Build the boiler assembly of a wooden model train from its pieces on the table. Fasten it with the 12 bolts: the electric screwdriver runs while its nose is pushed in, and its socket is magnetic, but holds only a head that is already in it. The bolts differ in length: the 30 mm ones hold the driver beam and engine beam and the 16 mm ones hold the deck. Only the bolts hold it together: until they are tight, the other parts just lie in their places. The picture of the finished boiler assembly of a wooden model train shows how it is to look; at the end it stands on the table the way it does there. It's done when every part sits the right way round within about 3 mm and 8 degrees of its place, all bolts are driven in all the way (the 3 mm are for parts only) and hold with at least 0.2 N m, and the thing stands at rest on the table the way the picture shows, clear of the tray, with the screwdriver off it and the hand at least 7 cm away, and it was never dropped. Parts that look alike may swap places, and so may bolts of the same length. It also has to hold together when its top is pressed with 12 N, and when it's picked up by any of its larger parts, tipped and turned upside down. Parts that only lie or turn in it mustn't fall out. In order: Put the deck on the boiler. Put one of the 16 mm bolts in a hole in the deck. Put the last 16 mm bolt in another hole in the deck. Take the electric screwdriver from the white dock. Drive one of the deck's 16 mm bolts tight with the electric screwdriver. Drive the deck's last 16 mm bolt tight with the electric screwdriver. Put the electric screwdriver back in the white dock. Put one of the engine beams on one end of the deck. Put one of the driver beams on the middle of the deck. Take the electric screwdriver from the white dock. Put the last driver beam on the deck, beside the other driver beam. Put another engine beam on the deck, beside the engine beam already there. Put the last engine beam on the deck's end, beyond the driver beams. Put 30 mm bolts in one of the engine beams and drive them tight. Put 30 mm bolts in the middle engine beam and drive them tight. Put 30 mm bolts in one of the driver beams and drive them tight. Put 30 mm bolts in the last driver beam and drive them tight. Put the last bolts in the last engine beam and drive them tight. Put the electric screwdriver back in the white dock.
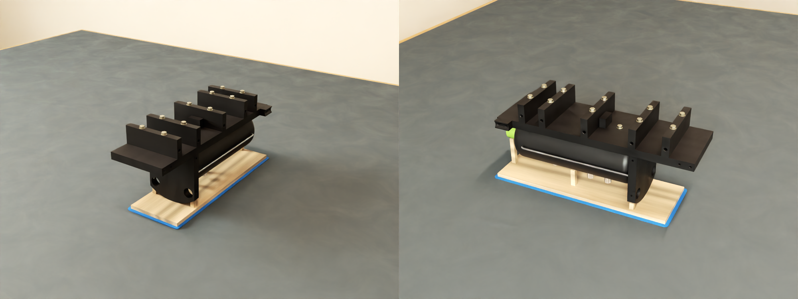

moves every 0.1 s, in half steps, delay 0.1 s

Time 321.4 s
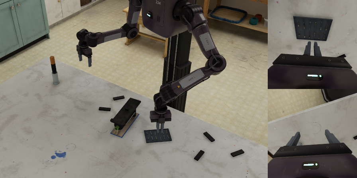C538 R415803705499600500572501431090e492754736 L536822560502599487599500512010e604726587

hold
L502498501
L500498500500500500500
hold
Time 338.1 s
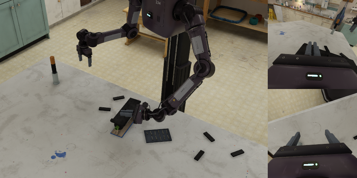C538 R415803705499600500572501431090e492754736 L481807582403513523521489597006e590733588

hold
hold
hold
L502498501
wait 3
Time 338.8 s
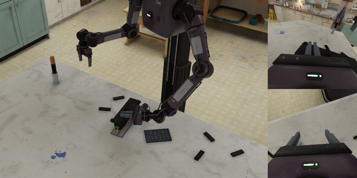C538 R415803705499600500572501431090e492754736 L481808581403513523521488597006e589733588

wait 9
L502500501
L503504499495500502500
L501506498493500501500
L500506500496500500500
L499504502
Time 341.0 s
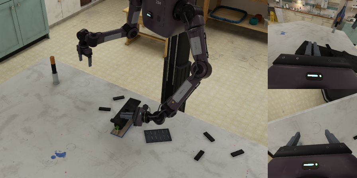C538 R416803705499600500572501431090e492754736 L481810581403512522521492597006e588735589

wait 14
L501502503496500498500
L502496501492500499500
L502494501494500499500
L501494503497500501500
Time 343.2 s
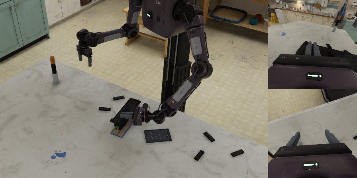C538 R416803705499600500572501431090e492754736 L481809581403513522521496598006e588734589

hold
L502504501
hold
hold
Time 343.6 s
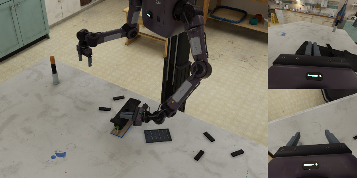C538 R416803705499600500572501431090e492754736 L481810581403512522521496598006e587735589

hold
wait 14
L502498501
L504494502
hold
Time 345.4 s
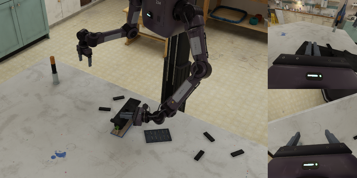C538 R415803705499600500572501431090e492754736 L481810581403513522521496598006e588734589

L502496501
L502498501
L502500501
L501504503
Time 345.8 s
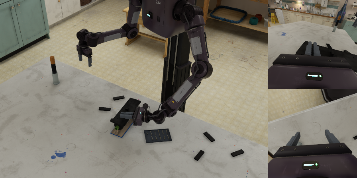C538 R415803705499600500572501431090e492754736 L481809581403513522521496598006e588734589

hold
L501502503
L502504501
hold
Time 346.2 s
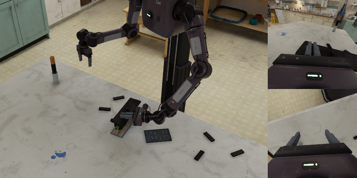C538 R416803705499600500572501431090e492754736 L481810581403512522521496598006e588735589

hold
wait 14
L502502501
L501496503501500498500
L501494503
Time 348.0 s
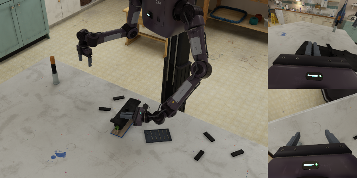C538 R415803705499600500572501431090e492754736 L481810581403513522521496598006e588734589

L501494503
L502496505
L502500505
L501502503
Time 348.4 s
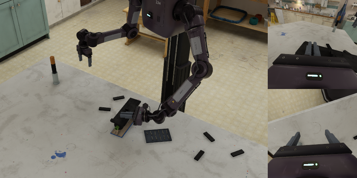C538 R415803705499600500572501431090e492754736 L481809582403513522521495598006e588734589

L500502500
L502502501
L501502503
L501502503
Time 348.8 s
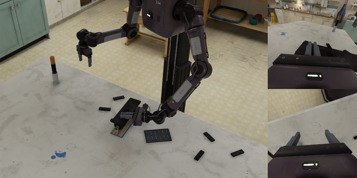C538 R415803705499600500572501431090e492754736 L481810582403513522521495598006e588735589

hold
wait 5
L502500501
L502504501
L502504501500500500514
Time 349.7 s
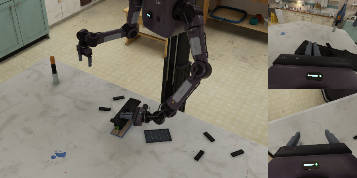C538 R415803705499600500572501431090e492754736 L481811581403513522521495598006e587735590

L502502501500500500506
hold
hold
hold
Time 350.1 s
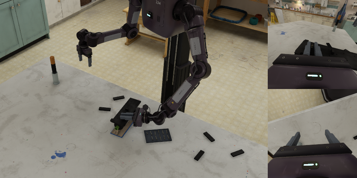C538 R415803705499600500572501431090e492754736 L481811581403513522521495598020e587736590

hold
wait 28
L502496501
L512486499
L524474495501500498500
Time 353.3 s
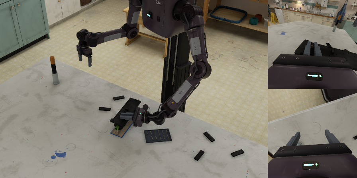C538 R415803705499600500572501431090e492754736 L482810581403513522521495598012e588735589

L536466494508498492500
L540462494516496483500
L537484496526490470500
L529510498538486458500
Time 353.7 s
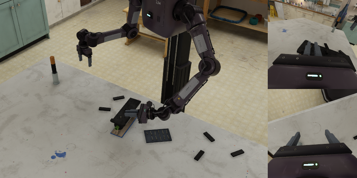C538 R416803705499600500572501431090e492754736 L490804579405524520515481597012e599724583

L528522501543482453500
L529522500543476453500
L532524501541470451500
L535524500542466449503
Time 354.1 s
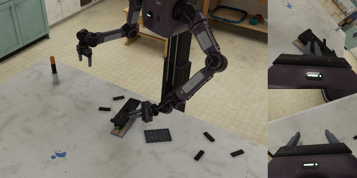C538 R415803705499600500572501431090e492754736 L496810579415551516486450585012e604716580

L539526500541460446500
L539524500539456447500
L538524499534450447500
L538524499532446448495
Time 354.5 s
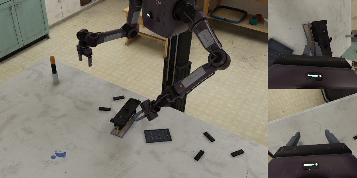C538 R416803705499600500572501431090e492754736 L504816579437577510439443555015e605712578

L537522501525444452500
L535520500519446456500
L535520500516446459505
L536518498511446461500
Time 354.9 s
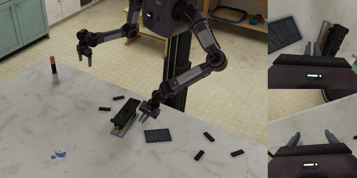C538 R415803705499600500572501431090e492754736 L512821578464593503408464514009e601714578

L532524501507448464500
L529530500504452467500e453530503
L520532500501468478500
L508532501500488491500
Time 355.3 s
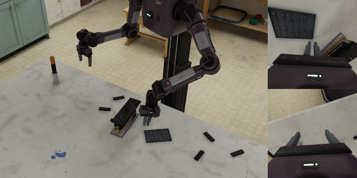C538 R415803705499600500572501431090e492754736 L518827577486599498403486481010e593720578

L505522504
L501506503500500500500
hold
hold
hold
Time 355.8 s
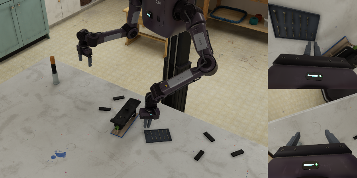C538 R415803705499600500572501431090e493754736 L518830578487599498403487480010e592721579

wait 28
L502498501
L504502491
L507508479
L508510471
L510510467
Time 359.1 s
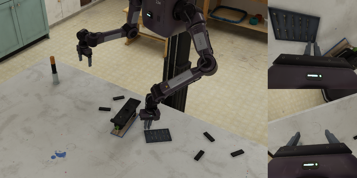C538 R415803705499600500572501431090e492754736 L519831574487599498403487480010e592721579

L508510471
L504510480
L502510490
L501510498
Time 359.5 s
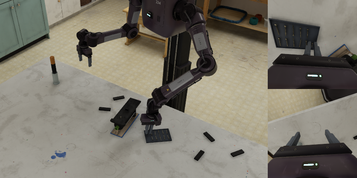C538 R415803705499600500572501431090e492754736 L520834568487599498403487480010e591722579

L499510502
L502510501
L502506501
L501502503
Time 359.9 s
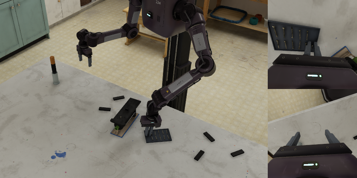C538 R415803705499600500572501431090e492754736 L520836568487599498403487480010e590723580

hold
L501500503500500500496
hold
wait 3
L502500501498500499497
